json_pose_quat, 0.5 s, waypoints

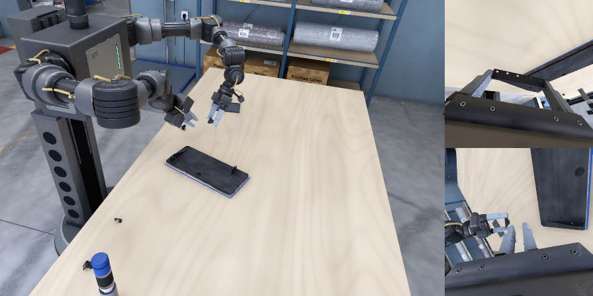R 467 -10 946, 33 58 -74, -24 -71 -66, 16. L 497 168 858, -28 -45 -85, 44 -84 31, 104. Base. Camera 796 -983 1575, -17 79 -59, 97 25 6
{"right": {"position": [0.467, -0.010, 0.946], "rotation": [0.341, -0.916, 0.176, -0.114], "gripper": 0.016}, "left": {"position": [0.497, 0.168, 0.858], "rotation": [0.202, 0.941, 0.195, -0.191], "gripper": 0.104}, "base": [0.000, 0.000, 0.000]}

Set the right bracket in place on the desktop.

{"right": {"position": [0.485, 0.035, 0.924], "rotation": [0.385, -0.886, 0.236, -0.103], "gripper": 0.019}, "left": {"position": [0.497, 0.097, 0.879], "rotation": [0.303, 0.759, 0.359, -0.450], "gripper": 0.094}}
